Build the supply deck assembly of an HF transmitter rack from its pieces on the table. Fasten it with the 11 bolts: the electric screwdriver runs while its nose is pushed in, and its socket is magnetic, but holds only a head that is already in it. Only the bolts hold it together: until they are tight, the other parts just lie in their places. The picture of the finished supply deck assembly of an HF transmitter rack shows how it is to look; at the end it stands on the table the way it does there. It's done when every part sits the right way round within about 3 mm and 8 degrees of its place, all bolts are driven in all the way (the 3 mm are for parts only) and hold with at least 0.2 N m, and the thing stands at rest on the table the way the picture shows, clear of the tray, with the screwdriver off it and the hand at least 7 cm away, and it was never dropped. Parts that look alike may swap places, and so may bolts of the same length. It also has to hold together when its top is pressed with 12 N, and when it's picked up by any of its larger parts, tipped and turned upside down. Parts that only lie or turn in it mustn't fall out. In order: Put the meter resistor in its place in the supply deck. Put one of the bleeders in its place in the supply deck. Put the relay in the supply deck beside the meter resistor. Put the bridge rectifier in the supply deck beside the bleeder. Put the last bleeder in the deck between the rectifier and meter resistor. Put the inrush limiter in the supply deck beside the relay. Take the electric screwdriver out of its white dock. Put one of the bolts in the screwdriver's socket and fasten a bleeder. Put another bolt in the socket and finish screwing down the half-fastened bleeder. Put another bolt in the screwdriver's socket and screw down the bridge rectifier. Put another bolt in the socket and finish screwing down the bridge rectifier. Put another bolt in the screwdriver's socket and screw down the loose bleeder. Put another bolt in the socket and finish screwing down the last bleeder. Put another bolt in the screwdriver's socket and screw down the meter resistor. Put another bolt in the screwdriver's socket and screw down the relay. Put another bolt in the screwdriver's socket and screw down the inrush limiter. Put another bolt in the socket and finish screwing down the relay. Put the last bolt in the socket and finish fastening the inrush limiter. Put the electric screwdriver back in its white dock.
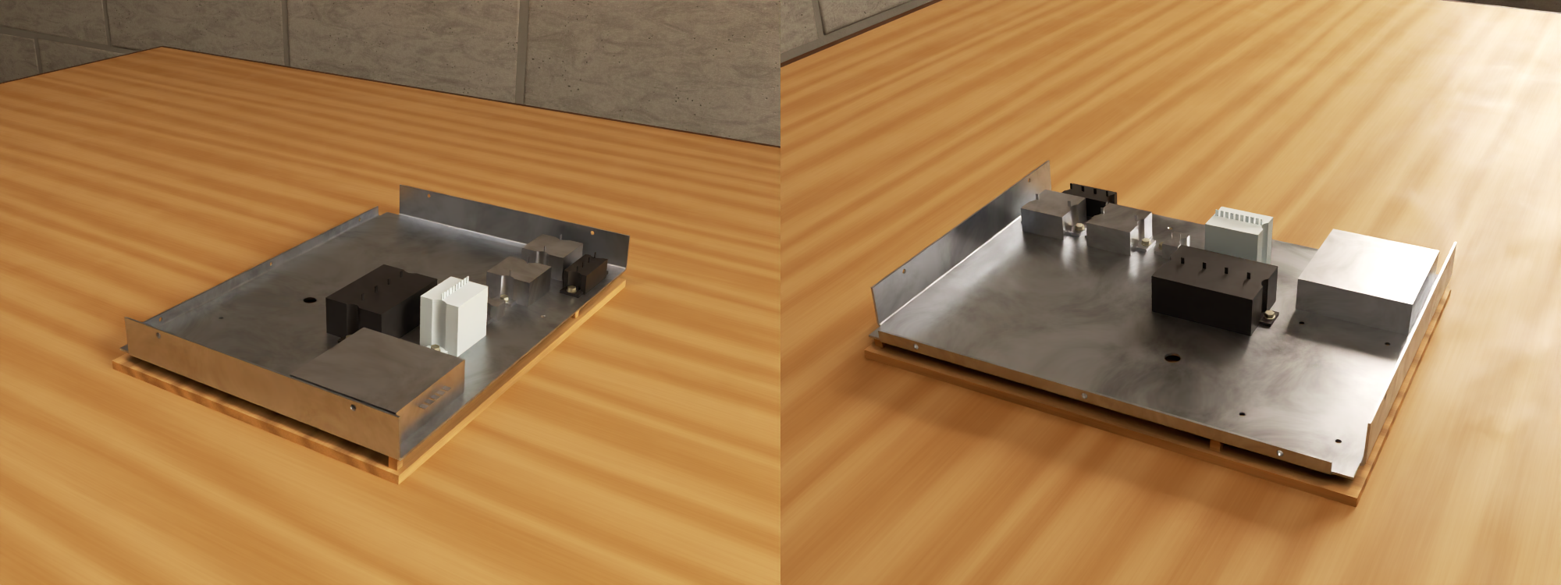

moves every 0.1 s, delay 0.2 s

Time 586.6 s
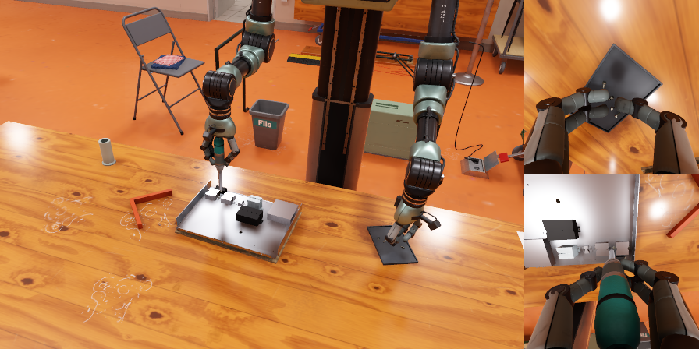C535 R470671509497600501407497537019t500482645i512520646m488516646e497608584 L596701459499600507424504436007t500512630i512489631m488489630e617607523

hold
L501499501
hold
hold
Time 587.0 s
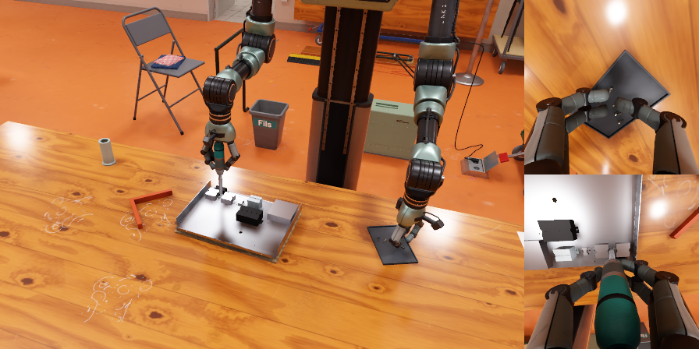C535 R470673508497600501407497537019t500482645i512520646m488516646e498608583 L597702459501600507426505433007t500512630i512489631m488489630e617607523

hold
hold
hold
hold
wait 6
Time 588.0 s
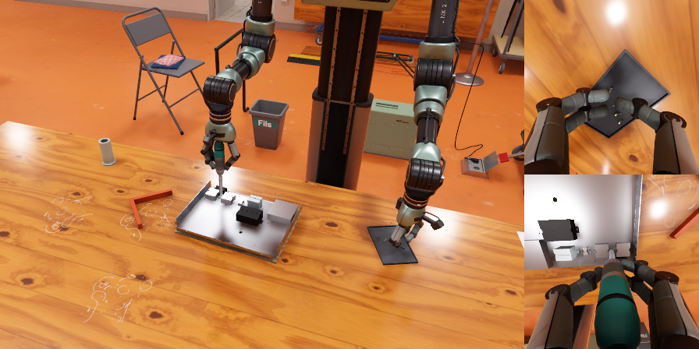C535 R471673508497600501407497537019t500482645i512520646m488516646e498608583 L597702459501600507426505433007t500512630i512489631m488489630e617607523

hold
hold
hold
hold
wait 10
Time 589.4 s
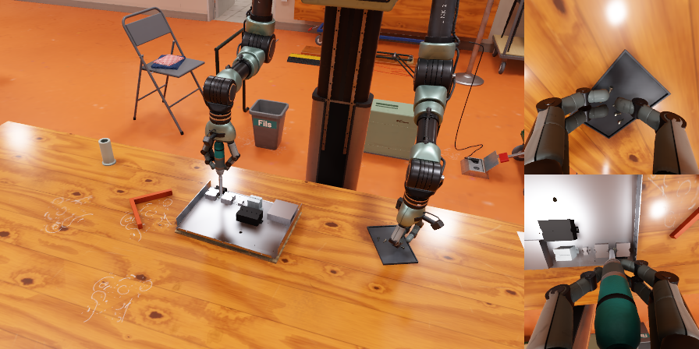C535 R471673508497600501407497537019t500482645i512520646m488516646e498608583 L597702459501600507426505433007t500512630i512489631m488489630e617607523

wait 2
R500499501499500500500
R499500501
R499501501
R500502501
R502502500
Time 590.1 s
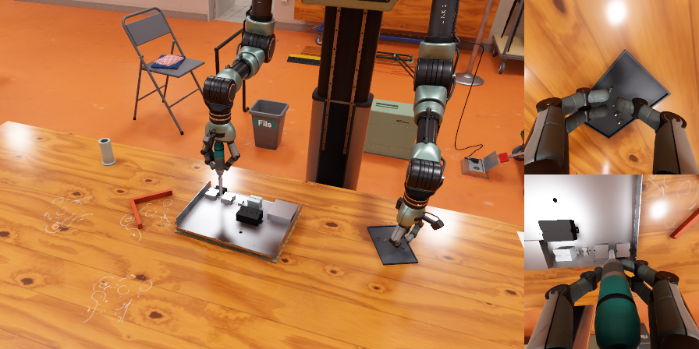C535 R470673509497600500407497537019t500482645i512520646m488516646e497608584 L597702459501600507426505433007t500512630i512489631m488489630e617607523

R503502500
hold
hold
hold
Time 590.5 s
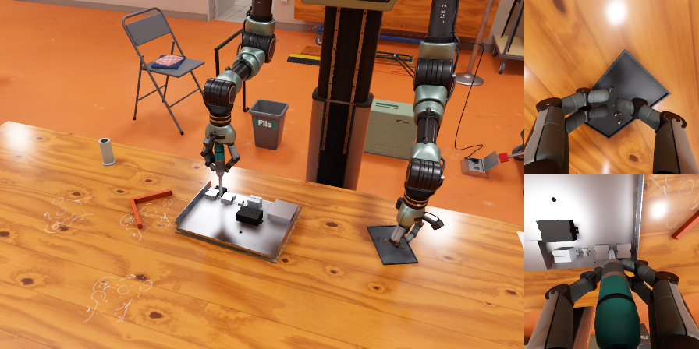C535 R471675508497600500407497537019t500482645i512520646m488516646e498608583 L597702459501600507426505433007t500512630i512489631m488489630e617607523

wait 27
R501498500
R502498500
hold
R501499501
